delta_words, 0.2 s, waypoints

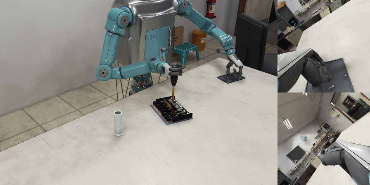R 237 609 1340, 95 -9 -31, -32 -6 -95, 0, tips 36 63 102, 20 34 72, 6 33 71. L 581 803 1672, -15 98 -10, -79 -6 61, 3, tips 17 -34 106, 18 -60 108, 6 -44 74. Base. Camera 823, 0 48 88, 100 0 0

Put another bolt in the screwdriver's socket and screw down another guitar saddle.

R right 1 down 5 tipaway 0t498502499i503510485m500510485 L right 0 close 1t500500500i500501500m500500500
